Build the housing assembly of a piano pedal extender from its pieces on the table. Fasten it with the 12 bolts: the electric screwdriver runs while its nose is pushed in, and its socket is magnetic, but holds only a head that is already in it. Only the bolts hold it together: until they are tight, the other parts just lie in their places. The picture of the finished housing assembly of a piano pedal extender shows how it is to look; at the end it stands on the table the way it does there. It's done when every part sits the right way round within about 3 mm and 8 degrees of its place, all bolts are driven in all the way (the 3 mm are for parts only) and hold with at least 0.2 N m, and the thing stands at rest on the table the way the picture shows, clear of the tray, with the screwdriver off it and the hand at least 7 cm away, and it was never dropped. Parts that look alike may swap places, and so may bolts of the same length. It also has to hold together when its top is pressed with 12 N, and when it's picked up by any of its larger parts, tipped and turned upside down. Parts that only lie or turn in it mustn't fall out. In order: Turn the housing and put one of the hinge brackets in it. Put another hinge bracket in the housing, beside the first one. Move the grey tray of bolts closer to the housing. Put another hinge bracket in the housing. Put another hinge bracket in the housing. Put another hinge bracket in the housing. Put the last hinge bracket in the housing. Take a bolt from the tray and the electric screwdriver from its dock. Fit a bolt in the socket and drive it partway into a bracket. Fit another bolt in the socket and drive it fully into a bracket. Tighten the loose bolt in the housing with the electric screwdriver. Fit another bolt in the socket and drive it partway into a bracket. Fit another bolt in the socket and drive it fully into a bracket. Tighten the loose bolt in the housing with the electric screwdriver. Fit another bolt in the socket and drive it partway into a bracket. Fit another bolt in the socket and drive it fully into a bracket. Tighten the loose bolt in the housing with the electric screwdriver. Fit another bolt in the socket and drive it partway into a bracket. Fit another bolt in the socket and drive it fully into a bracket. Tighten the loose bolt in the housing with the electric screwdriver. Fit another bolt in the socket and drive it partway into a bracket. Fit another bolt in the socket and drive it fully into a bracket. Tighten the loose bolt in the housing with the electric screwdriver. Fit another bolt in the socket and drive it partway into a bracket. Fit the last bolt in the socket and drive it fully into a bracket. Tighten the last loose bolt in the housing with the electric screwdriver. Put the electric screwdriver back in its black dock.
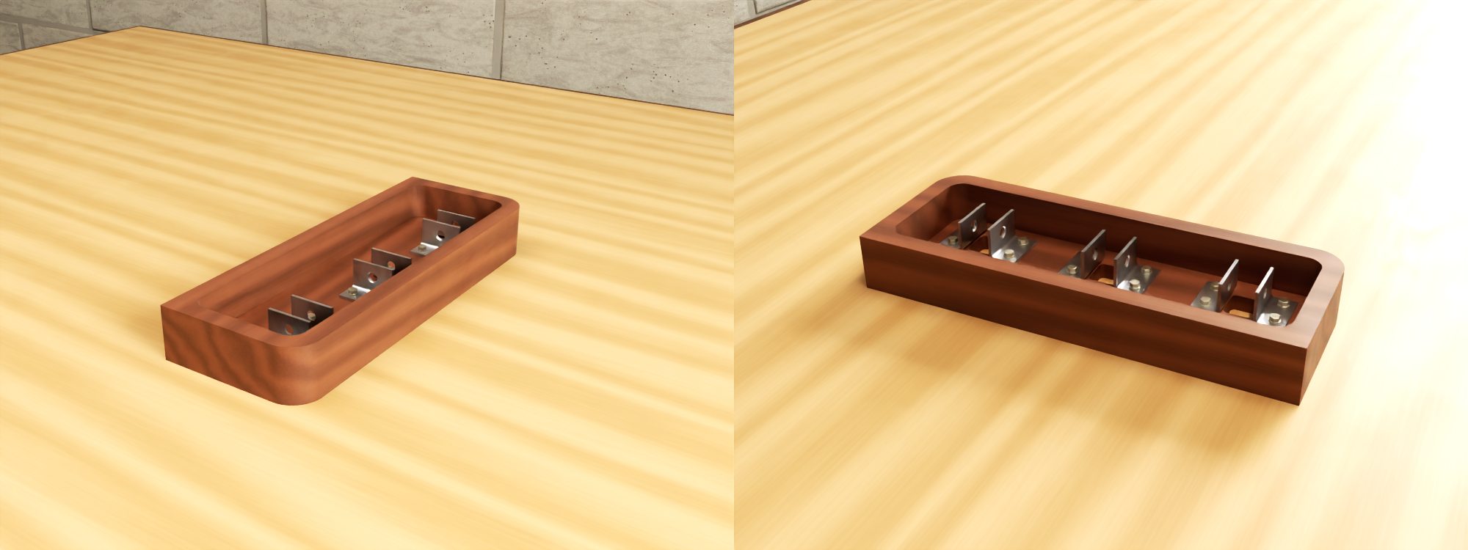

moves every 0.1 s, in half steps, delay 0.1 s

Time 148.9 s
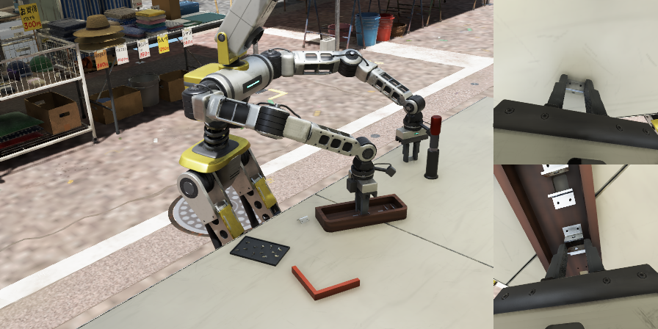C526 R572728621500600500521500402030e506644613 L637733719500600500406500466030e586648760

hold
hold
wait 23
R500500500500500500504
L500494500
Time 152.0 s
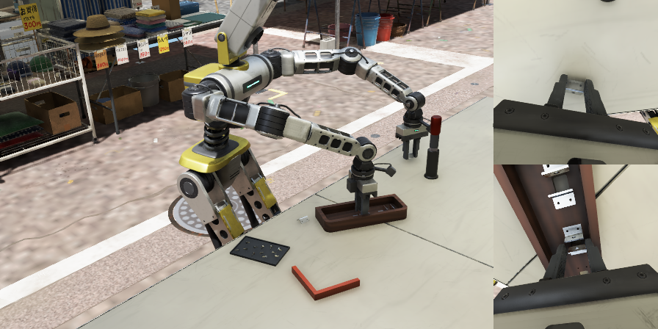C526 R572728621500600500521500402033e506645613 L636728718500600499407499464030e586646763

L481464485486466504500
L471468478480452508500
R500496500 L462474469476438512500
R500488500 L458476464473432517500
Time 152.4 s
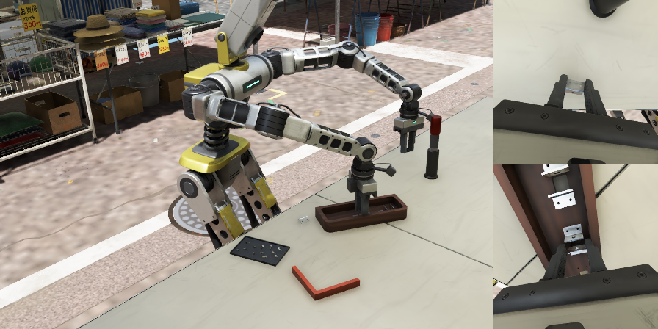C526 R572728621500600500521500402033e506645613 L631722715498599487421490439030e585643769

R500478500 L456478463473432522500
R500466504502502501500 L457478466474432525500
R501458507504504502500 L457478466473432529500e486492540
R504454518509514500500 L456478468473434533500
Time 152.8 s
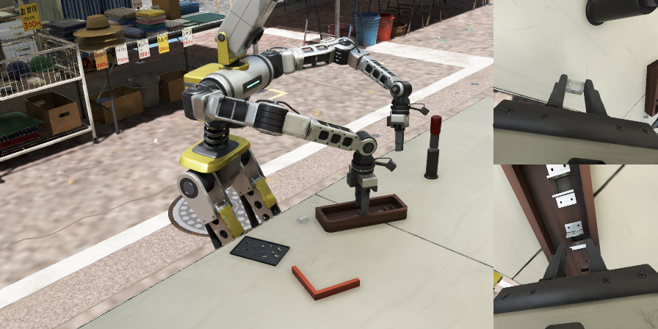C526 R572721622500600501519501402034e506640612 L621716706493592462472461412030e582641780

R508454531516528499509 L454480467474436536500
R512460547526542502500 L454484467477438540500
R517464558534554504500 L456484468475440543500
R520470565538560509500 L456486468476444546500
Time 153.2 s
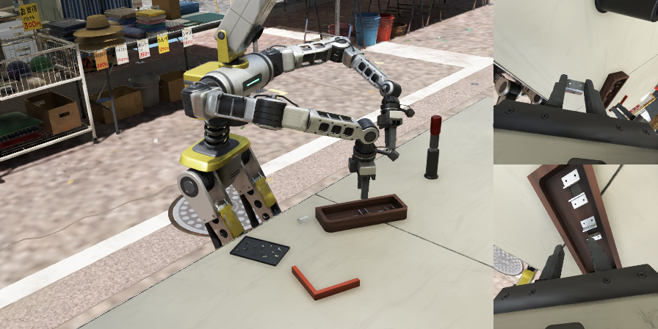C526 R574713630501599516495516401043e505638612 L612713700491582444520446418030e580641786

R522472566541562512500 L456486468476446551500
R522472566541562517500 L456488468478448554500
R519474567542560522500 L458488469477452556500
R519474567543558525500 L459488471478456559500
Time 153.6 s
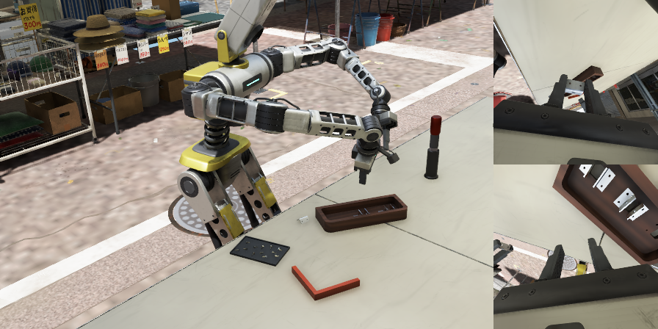C526 R579707644505590544449540424043e506640612 L602710693488567426570453446030e577644791

R521478568543556529500 L458490473477458560500
R521480568543552534500 L458490476480464555500
R518484568546548538500 L466490480484472548500
R518486568546544542500 L474492484488482536500
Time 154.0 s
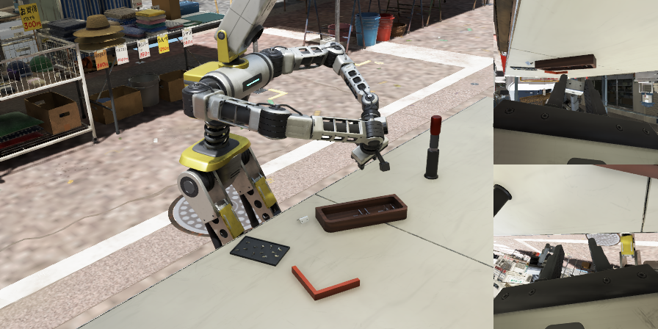C526 R583702659509573568415541467043e508646615 L593707687487549414596484477030e575649794

R520488565545542544500 L485496490492490523500
R518488559541536542500 L493498496496496512500
R514490550537528537500 L496500498498498504500
R510492537526518527500
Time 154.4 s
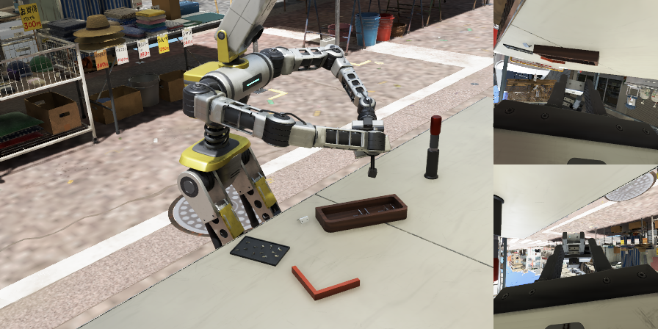C526 R588699674512548587401512507043e511655621 L590707685487542410599498485030e574652795

R506496523516510517500
R503498511507506508500
R500500504504502502500
R500500500
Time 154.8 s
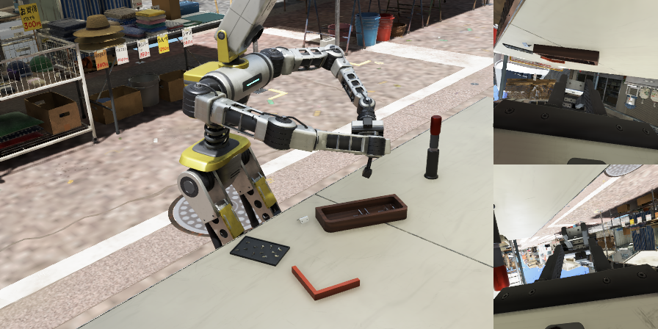C526 R589698677513542590401503513043e512657622 L590707685487542410599498485030e574652795

hold
hold
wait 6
R500500504
R502504510
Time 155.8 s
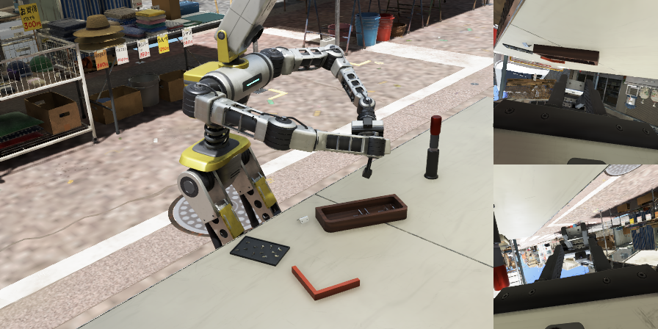C526 R589698677513542590401503513043e512657622 L590707685487542410599498485030e574652795

R502508517
R503510524
R505510525
R505510521
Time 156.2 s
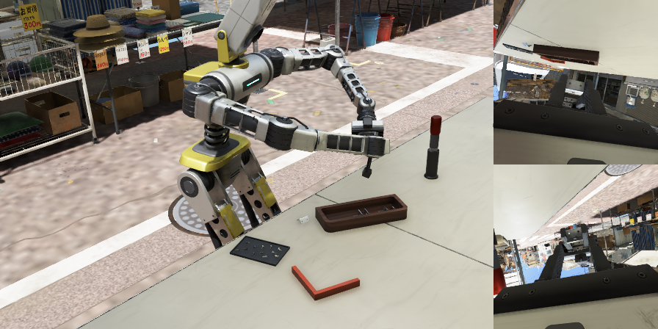C526 R589699681513542590401503513043e513658624 L590707685487542410599498485030e574652795

R503508515
R502504510
R500502504
hold
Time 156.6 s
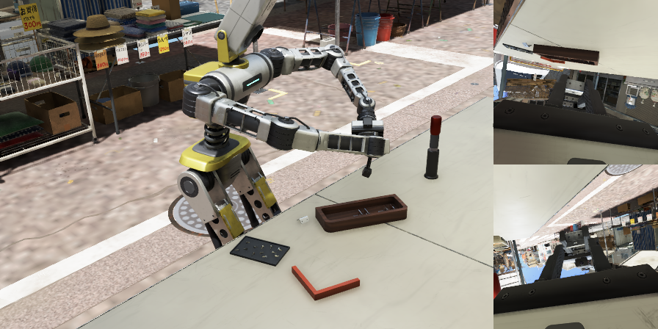C526 R590701685513542590401503513043e514659626 L590707685487542410599498485030e574652795

hold
R500500500500500500497
hold
R500500500500500500497
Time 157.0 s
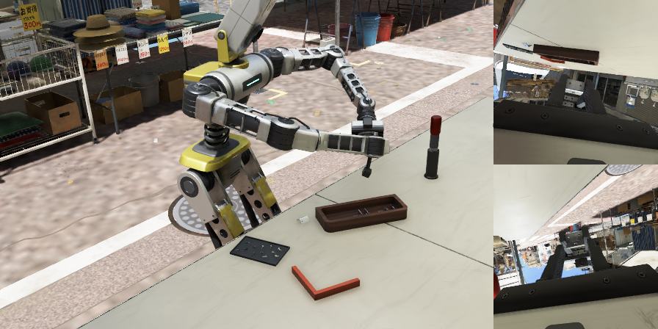C526 R590701685513542590401503513040e514659626 L590707685487542410599498485030e574652795

hold
R500498500500500500497
hold
R500500500500500500497
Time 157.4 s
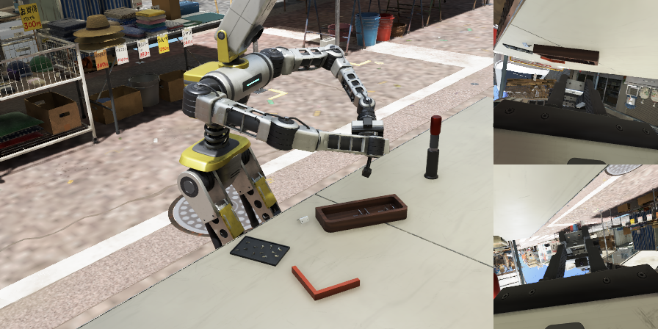C526 R590701685513542590401503513033e514659626 L590707685487542410599498485030e574652795

hold
R500500500500500500497
hold
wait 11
L500500500500500500515
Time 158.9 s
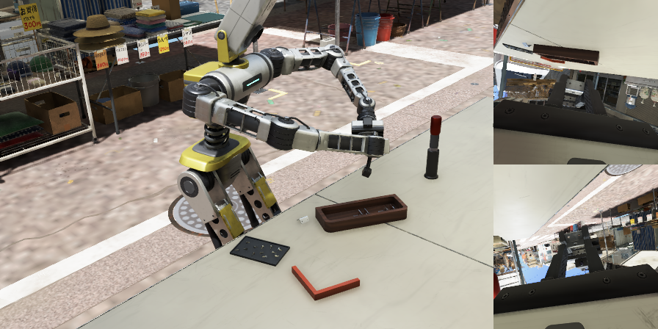C526 R590701685513542590401503513030e514659626 L590707685487542410599498485030e574652795

L500500500500500500512
hold
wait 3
L501500503
R498500495498500499500 L502496510
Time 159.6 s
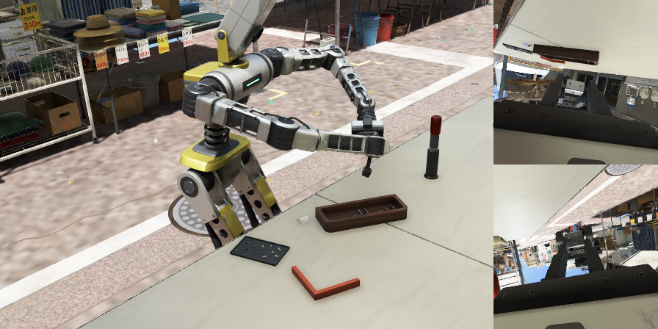C526 R590701685513542590401503513030e514659626 L590707685487542410599498485042e574652795

R496498486496498495500 L503490520
R488496471489492487500 L503490529504504493500
R479498455480486478500 L504490536510508485500
R471500439469478468500 L500496538518516474500
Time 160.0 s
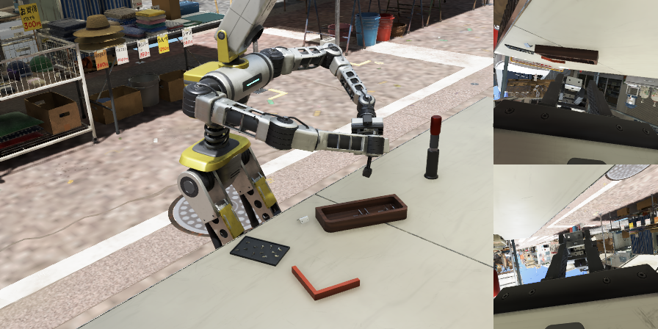C526 R588701680512547588401511508030e511656621 L591705690487544411598495483042e572649799

R462504430461468459500 L498502535526526459500
R459504427456460454500 L498508533533534450500
R459506424453456455500 L499512531538540445500
R457512423453452460500 L499514531540546446500
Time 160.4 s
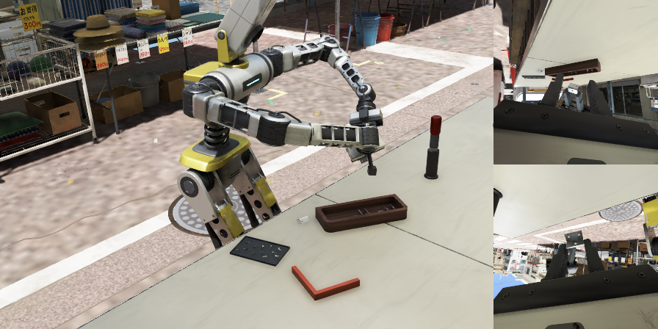C526 R580701665510568573411539476030e504647610 L591705698487566426586470459042e571642800

R458516421455448465500 L500516534542550450500
R456522420455444470500 L500516534543554457500
R454524419456442472500 L501514532543558461500
R455526422456440477500 L499514531543562466500e525472457
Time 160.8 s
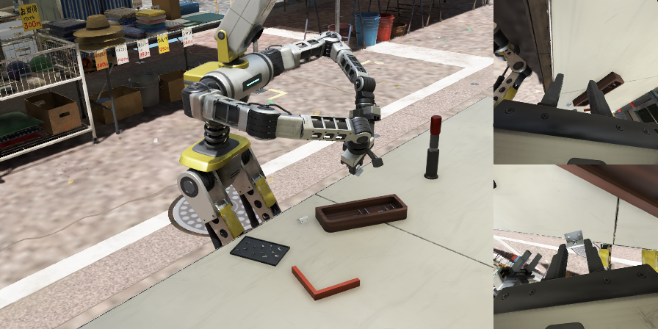C526 R571705650506585552437544436030e499641606 L590708704491586450555463425042e574638797

R455526422456438481500 L498516533544564471500
R456528420457436487500 L499514531541560478500
R458532421460436490500 L499510527537552486500
R464534431466442496500e486488493 L500506521530540491500
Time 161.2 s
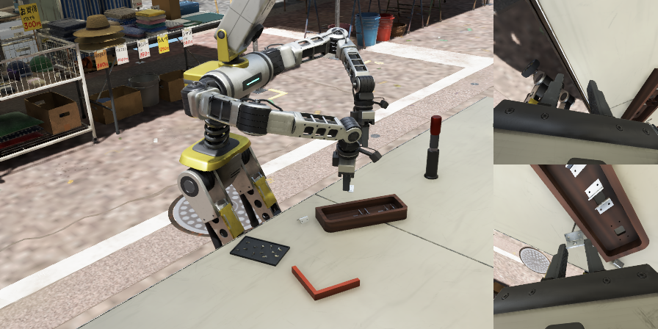C526 R561711632502597523482523404030e493636601 L590712711497599483506484402042e579633787

R472536442471452499500 L500504513519526494500
R481538463479468500500 L500502509510514498500
R489540478488484501500
R494540490496494500500
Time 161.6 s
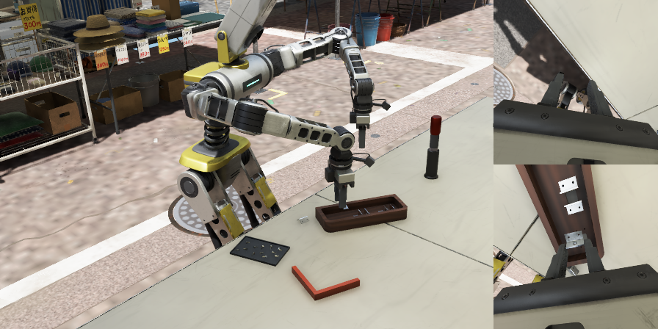C526 R555720619500600501519501402030e491636600 L590712715500600500483500401042e581632782

R500536496
R501526498500500500500
R498518499
R498508499
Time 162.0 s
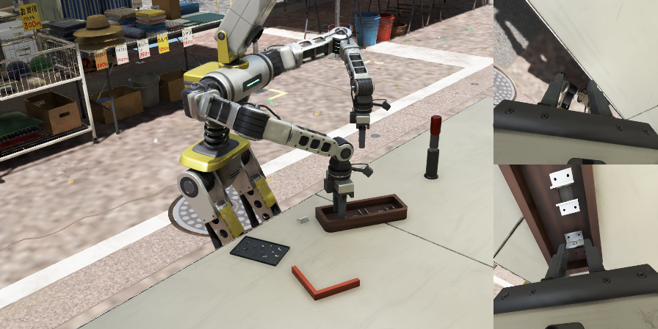C526 R554726618500600500521500402030e492639600 L590713715500600500483500401042e581632782

hold
R500500500
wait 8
R500502500
R502504496
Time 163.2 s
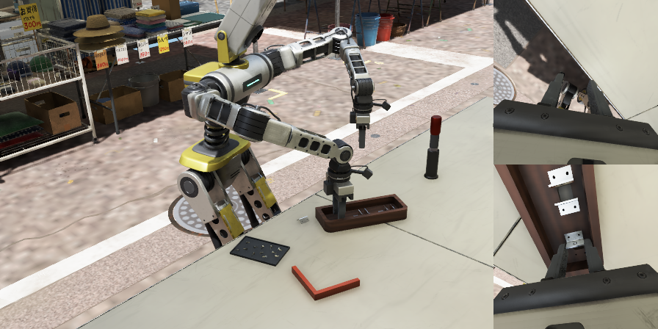C526 R554728618500600500521500402030e492640600 L590713715500600500483500401042e581632782

R503504495
hold
hold
hold
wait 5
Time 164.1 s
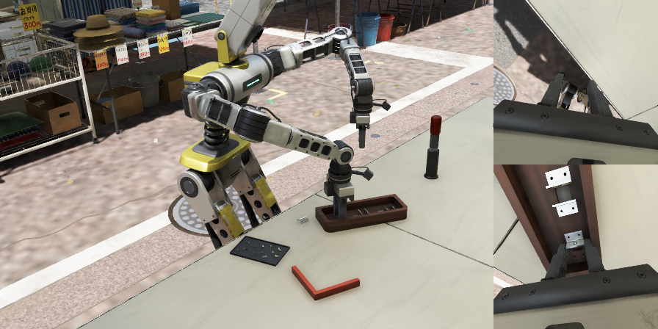C526 R554728617500600500521500402030e492641600 L590713715500600500483500401042e581632782

hold
hold
hold
R500500500500500500504
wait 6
R498498499
R498492499
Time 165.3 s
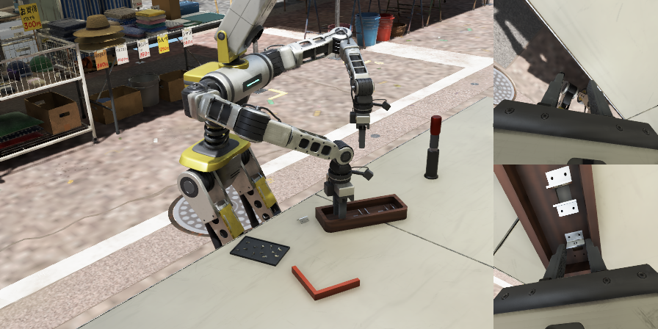C526 R554728617500600500521500402033e492640600 L590713715500600500483500401042e581632782

R500486500
R502476501
R499464502
R489456499
